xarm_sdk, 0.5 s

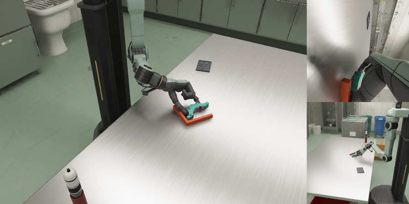R 464 -232 781, 76 -29 -59, 35 94 0, 52, tips 18 8 149, 19 104 150, 8 54 78, -13 50 69. Base. Camera 694 -1130 1542, -33 71 -63, 91 41 -1
arm.set_servo_cartesian([464.1, -232.1, 781.3, 180.0, 54.0, 159.3])
arm.set_gripper_position(383)
arm.move_thumb(18.3, 8.0, 148.8)
arm.move_index(19.1, 104.5, 150.2)
arm.move_middle(7.8, 53.6, 77.8)
arm.move_ring(-13.3, 50.4, 68.9)
base.move(0.0, 0.0, 0.0)

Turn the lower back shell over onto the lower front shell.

arm.set_servo_cartesian([463.6, -232.0, 792.2, 179.6, 54.0, 158.9])
arm.set_gripper_position(416)
arm.move_thumb(23.9, 3.7, 148.8)
arm.move_index(19.2, 104.5, 150.2)
arm.move_ring(-13.2, 50.5, 68.9)
